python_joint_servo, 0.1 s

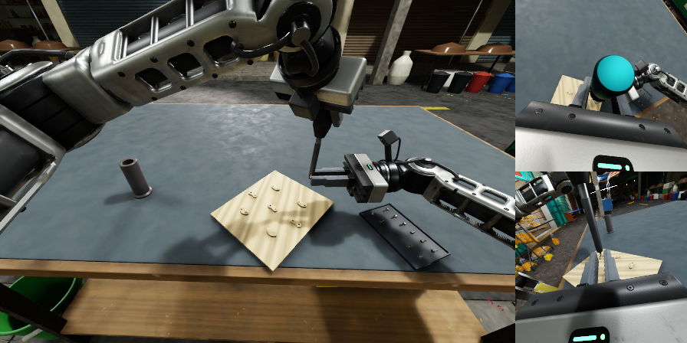R joints 53 54 -60 92 -25 57 -89, 461 -105 109, 0 100 -7, 100 0 0, 12. L joints 99 11 -71 100 -114 83 -126, 467 -99 244, 58 -41 -71, -57 -82 0, 35. Torso joints 248. Base. Camera 127 4 375, 79 4 -61, 5 -100 0
right.servo_j([0.926, 0.937, -1.054, 1.600, -0.430, 0.999, -1.547])
right.gripper.move(0.012)
left.servo_j([1.728, 0.184, -1.233, 1.745, -1.993, 1.443, -2.196])
left.gripper.move(0.035)
torso.move(0.248)
base.move(0.000, 0.000, 0.000)

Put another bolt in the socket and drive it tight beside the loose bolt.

left.servo_j([1.749, 0.181, -1.216, 1.728, -1.972, 1.455, -2.209])
left.gripper.move(0.000)
